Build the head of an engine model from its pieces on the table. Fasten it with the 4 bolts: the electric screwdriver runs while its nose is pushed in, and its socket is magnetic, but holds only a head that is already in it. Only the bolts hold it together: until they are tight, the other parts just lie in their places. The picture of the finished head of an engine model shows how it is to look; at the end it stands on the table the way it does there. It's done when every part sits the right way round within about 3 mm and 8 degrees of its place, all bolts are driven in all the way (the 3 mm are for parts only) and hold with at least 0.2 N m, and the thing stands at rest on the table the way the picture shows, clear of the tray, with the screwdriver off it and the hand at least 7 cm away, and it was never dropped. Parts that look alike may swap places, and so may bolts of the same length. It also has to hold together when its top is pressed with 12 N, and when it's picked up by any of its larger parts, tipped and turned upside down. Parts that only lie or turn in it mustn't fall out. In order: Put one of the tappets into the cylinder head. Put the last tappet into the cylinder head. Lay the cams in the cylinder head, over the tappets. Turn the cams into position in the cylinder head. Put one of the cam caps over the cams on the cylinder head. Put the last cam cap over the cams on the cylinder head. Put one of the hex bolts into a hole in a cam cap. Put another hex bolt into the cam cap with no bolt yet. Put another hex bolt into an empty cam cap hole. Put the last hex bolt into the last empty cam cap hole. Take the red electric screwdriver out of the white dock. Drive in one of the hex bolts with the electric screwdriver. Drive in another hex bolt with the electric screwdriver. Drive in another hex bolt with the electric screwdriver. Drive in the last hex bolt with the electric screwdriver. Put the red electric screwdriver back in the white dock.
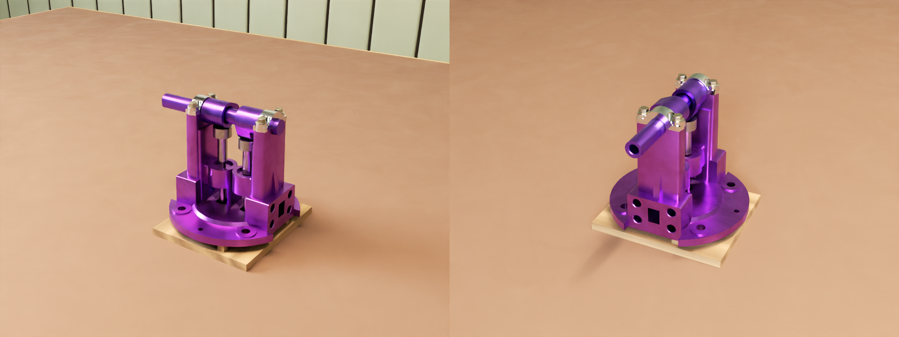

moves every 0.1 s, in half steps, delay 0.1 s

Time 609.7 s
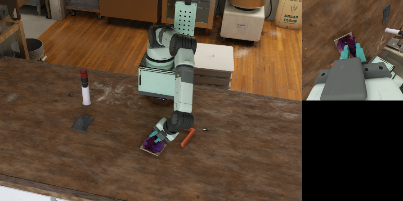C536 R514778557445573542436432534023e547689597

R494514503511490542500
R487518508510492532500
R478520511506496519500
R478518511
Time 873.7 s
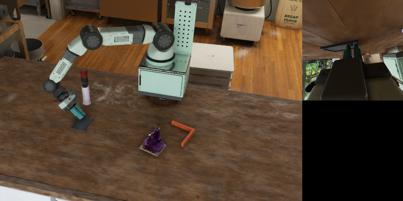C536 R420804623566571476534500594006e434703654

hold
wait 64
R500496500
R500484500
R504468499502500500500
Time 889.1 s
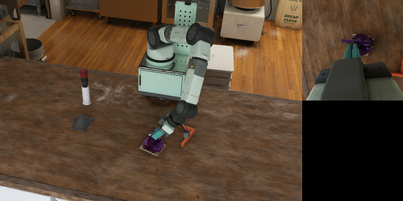C536 R514783564444581517528499596006e560675608

R500504500
R500504500
R500504500
R500504500
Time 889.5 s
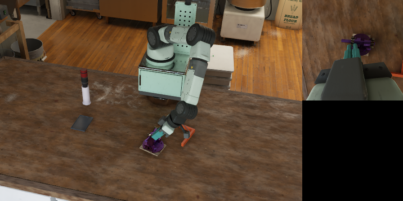C536 R514784564444581517528499596006e560676608

hold
hold
hold
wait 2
Re523514507
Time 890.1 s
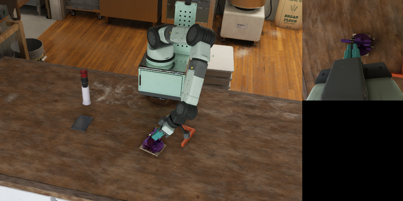C536 R514784564444581517528499596006e561676608

R500502500500500500514
R502502500500500500505
hold
R500500500
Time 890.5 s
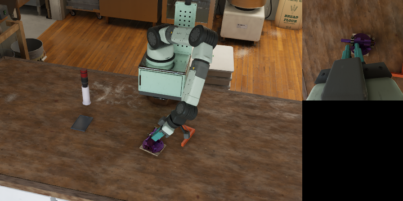C536 R514784564444581517528499596020e564678609

hold
hold
hold
hold
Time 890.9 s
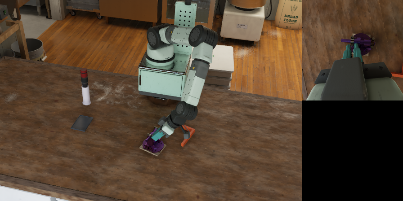C536 R514784564444581517528499596011e564678609

hold
hold
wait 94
R500494498
R503482496
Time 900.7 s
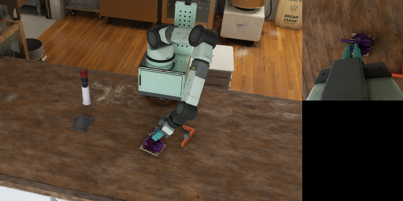C536 R514784564445581517528499596011e563678609

R500468500
R488454511502500498500
R473442523503500492500
R456438539506500487500
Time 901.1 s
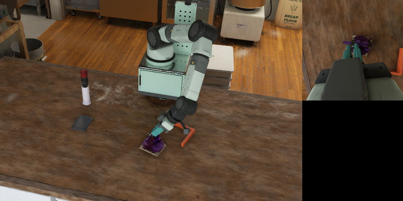C536 R511775566446583517528498596011e561670612

R445434549508502483500
R438434554509502481500
R436436558509502481504
R436442558509502481500
